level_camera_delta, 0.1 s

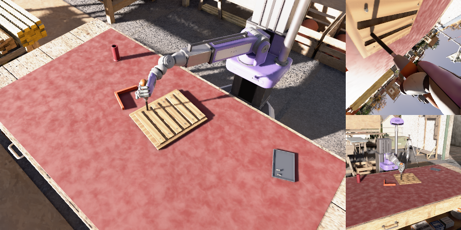R -197 929 894, -96 13 -25, 27 24 -93, 0, tips 36 65 102, 19 31 74, 6 29 74, -8 26 68, -20 27 68. Base. Camera 1092, 0 77 63, 100 0 0

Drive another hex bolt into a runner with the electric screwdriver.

R500503499500500500500t498502499i500500492m500500498r501501486l503501485 B500500500
